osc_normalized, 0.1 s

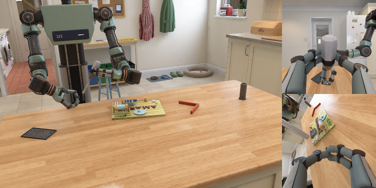R 500 -27 112, -1 82 -57, 65 -43 -63, 0, tips 0 -5 129, 12 4 130, -12 3 130. L 495 82 281, -2 -96 27, -100 0 -7, 27, tips 0 21 144, 12 -23 146, -12 -23 146. Base. Camera 1845 -94 617, -89 29 -34, 32 95 -4

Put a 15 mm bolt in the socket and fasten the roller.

[0.000, 0.000, 0.000, 0.000, 0.000, 0.000, 1.00, 0.000, 0.000, 0.000, 0.000, 0.000, 0.000, 0.000, 0.000, 0.000, 0.001, -0.001, -0.002, -0.007, 0.001, 0.000, 0.80, 0.000, 0.000, 0.000, 0.000, 0.000, 0.000, 0.000, 0.000, 0.000, 0.000, 0.000, 0.000]
